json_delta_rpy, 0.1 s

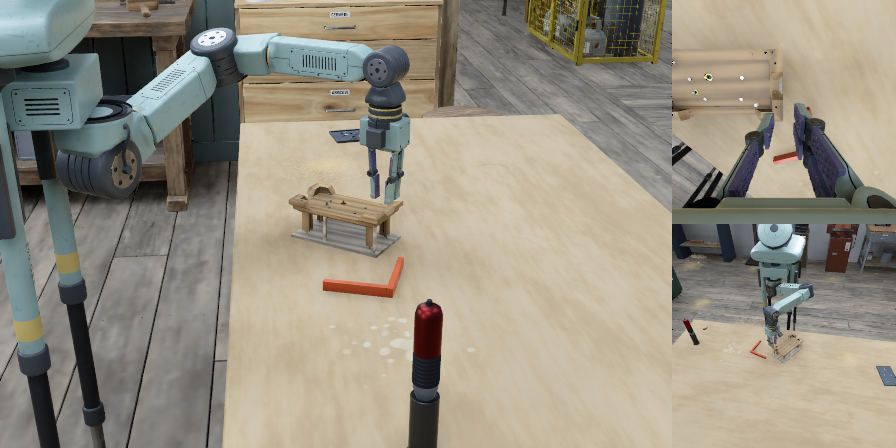R 742 105 140, 0 0 -100, 83 -56 0, 25. Base. Camera 545 -1431 760, 6 91 -41, 100 -7 0

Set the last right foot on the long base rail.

{"base": {"forward": 6.0, "left": -14.7, "turn_left": -0.1}}
